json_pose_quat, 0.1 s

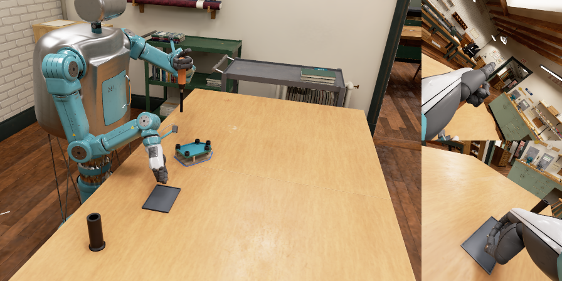R 458 -260 53, 27 13 -96, 23 -97 -7, 0, tips 18 41 106, 19 53 108, 7 45 63. L 428 -121 442, -26 -96 9, -96 26 -2, 0, tips 64 -96 80, 22 -37 61, 5 -35 58. Base. Camera 862 -1297 783, -21 87 -45, 97 25 4
{"right": {"position": [0.458, -0.260, 0.053], "rotation": [0.050, -0.982, -0.112, -0.141], "gripper": 0.000, "thumb": [0.018, 0.041, 0.106], "index": [0.019, 0.053, 0.108], "middle": [0.007, 0.045, 0.063]}, "left": {"position": [0.428, -0.121, 0.442], "rotation": [0.584, 0.404, -0.539, 0.452], "gripper": 0.000, "thumb": [0.064, -0.096, 0.080], "index": [0.022, -0.037, 0.061], "middle": [0.005, -0.035, 0.058]}, "base": [0.000, 0.000, 0.000]}

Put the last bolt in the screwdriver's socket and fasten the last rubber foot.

{"right": {"position": [0.457, -0.253, 0.055], "rotation": [0.104, -0.966, -0.149, -0.186], "thumb": [0.018, 0.045, 0.103], "index": [0.019, 0.049, 0.105]}, "left": {"rotation": [0.583, 0.405, -0.541, 0.451], "index": [0.022, -0.040, 0.059], "middle": [0.005, -0.039, 0.054]}}
